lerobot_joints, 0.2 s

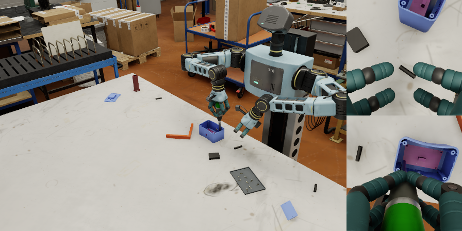R joints 90 36 -81 118 -85 95 -18, 378 -69 148, -1 5 -100, 17 -98 -6, 0, tips 21 -4 126, 19 8 128, -19 11 129, -19 -13 130. L joints 104 58 -111 134 -93 48 -84, 380 68 98, 16 -48 -86, -94 -34 1, 20, tips 19 17 109, 19 -19 109, -19 -19 109, -19 19 109. Torso joints 592. Base. Camera 1330 863 929, -50 -70 -51, -79 61 -6
{"right_j1.pos": 90.2, "right_j2.pos": 36.2, "right_j3.pos": -81.2, "right_j4.pos": 118.0, "right_j5.pos": -84.6, "right_j6.pos": 94.8, "right_j7.pos": -17.8, "right_grip.pos": 0, "right_thumb_x.pos": 20.5, "right_thumb_y.pos": -4.2, "right_thumb_z.pos": 126.0, "right_index_x.pos": 18.6, "right_index_y.pos": 8.5, "right_index_z.pos": 128.1, "right_middle_x.pos": -18.6, "right_middle_y.pos": 11.1, "right_middle_z.pos": 129.0, "right_ring_x.pos": -18.6, "right_ring_y.pos": -12.8, "right_ring_z.pos": 129.6, "left_j1.pos": 104.2, "left_j2.pos": 57.5, "left_j3.pos": -110.9, "left_j4.pos": 133.7, "left_j5.pos": -93.0, "left_j6.pos": 48.3, "left_j7.pos": -84.2, "left_grip.pos": 18, "left_thumb_x.pos": 18.6, "left_thumb_y.pos": 17.0, "left_thumb_z.pos": 109.4, "left_index_x.pos": 18.6, "left_index_y.pos": -18.9, "left_index_z.pos": 109.2, "left_middle_x.pos": -18.6, "left_middle_y.pos": -18.8, "left_middle_z.pos": 109.3, "left_ring_x.pos": -18.6, "left_ring_y.pos": 19.4, "left_ring_z.pos": 109.4, "t1.pos": 591.6, "forward.pos": 0.0, "left.pos": 0.0, "turn_left.pos": 0.0}

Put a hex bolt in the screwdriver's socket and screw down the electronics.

{"right_j1.pos": 85.0, "right_j2.pos": 48.6, "right_j3.pos": -76.8, "right_j4.pos": 120.8, "right_j5.pos": -80.8, "right_j6.pos": 87.6, "right_j7.pos": -27.6, "right_grip.pos": 0, "right_thumb_x.pos": 18.2, "right_thumb_y.pos": 8.8, "right_thumb_z.pos": 117.6, "right_index_x.pos": 18.6, "right_index_y.pos": -21.0, "right_index_z.pos": 107.2, "right_middle_x.pos": -18.6, "right_middle_y.pos": -20.8, "right_middle_z.pos": 106.2, "right_ring_x.pos": -18.6, "right_ring_y.pos": 21.5, "right_ring_z.pos": 106.3, "left_j1.pos": 106.5, "left_j2.pos": 56.4, "left_j3.pos": -112.6, "left_j4.pos": 125.0, "left_j5.pos": -86.8, "left_j6.pos": 58.5, "left_j7.pos": -92.5, "left_grip.pos": 10, "left_thumb_x.pos": 18.6, "left_thumb_y.pos": 15.0, "left_thumb_z.pos": 107.4, "left_index_x.pos": 18.6, "left_index_y.pos": -15.9, "left_index_z.pos": 107.2, "left_middle_x.pos": -18.6, "left_middle_y.pos": -14.8, "left_middle_z.pos": 107.3, "left_ring_x.pos": -18.6, "left_ring_y.pos": 15.4, "left_ring_z.pos": 107.3, "t1.pos": 590.0, "forward.pos": 0.0, "left.pos": 0.2, "turn_left.pos": 0.0}
